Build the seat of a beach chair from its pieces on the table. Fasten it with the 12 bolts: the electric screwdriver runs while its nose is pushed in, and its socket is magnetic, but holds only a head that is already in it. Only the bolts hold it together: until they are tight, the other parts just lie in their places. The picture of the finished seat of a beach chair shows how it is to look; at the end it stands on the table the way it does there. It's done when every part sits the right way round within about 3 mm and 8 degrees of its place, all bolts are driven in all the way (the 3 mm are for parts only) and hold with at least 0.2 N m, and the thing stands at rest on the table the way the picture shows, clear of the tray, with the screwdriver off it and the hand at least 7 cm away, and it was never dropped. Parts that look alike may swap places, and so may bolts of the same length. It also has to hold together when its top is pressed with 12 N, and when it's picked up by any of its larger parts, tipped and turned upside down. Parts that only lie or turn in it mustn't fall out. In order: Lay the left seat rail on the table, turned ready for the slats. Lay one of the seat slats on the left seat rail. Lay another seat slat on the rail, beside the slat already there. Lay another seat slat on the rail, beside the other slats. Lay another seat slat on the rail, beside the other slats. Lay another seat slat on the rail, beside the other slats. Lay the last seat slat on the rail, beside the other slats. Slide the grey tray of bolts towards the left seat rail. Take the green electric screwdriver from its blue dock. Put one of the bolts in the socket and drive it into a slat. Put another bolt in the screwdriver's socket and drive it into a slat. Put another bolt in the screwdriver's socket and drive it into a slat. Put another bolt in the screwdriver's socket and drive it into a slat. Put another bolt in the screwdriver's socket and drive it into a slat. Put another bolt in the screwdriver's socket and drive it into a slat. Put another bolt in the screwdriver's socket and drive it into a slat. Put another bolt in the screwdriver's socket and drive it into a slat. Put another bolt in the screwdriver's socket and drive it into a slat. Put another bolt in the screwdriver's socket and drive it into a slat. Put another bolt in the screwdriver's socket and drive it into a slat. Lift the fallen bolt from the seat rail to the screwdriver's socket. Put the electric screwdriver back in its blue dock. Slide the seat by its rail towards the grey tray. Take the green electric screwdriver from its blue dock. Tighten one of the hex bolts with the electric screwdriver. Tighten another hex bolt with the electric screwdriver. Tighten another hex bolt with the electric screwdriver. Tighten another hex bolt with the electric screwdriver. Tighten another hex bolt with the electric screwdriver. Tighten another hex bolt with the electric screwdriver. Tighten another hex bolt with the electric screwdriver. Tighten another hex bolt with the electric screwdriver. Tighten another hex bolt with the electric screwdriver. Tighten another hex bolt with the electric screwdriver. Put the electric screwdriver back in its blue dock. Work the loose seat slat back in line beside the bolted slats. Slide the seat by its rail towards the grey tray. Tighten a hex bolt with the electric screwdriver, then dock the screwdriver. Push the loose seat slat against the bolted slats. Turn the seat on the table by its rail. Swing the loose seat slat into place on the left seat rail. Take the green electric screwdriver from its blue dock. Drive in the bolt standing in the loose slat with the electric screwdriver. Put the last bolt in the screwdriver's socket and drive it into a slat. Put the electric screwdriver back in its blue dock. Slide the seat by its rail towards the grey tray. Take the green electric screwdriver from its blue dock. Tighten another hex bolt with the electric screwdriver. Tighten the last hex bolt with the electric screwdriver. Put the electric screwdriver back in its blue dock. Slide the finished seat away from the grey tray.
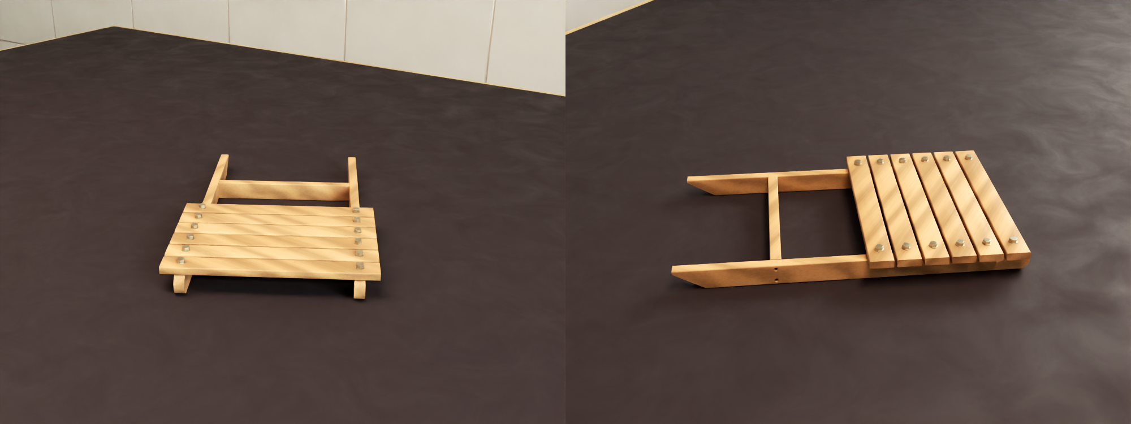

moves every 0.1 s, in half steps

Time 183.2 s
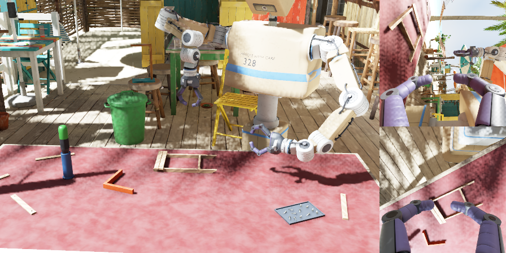C522 R502655687500600500584500445027t500477630i500521630e476565729 L564672638416500555500400500035t500526630i500474630e661627623

B500500502
B499499509
B499499520
B499498531
B498497540
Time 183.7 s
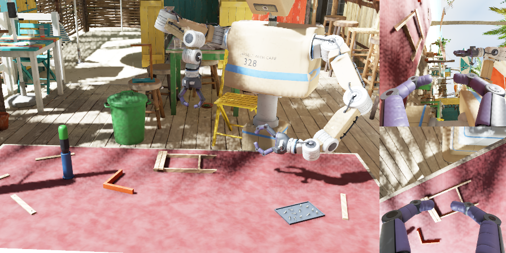C522 R504655682500600500587500451027t500477630i500521630e476565723 L570672637413501549500400500035t500526630i500474630e666627627

B497497549
B497496558
B496496566
B496495572
B496495578
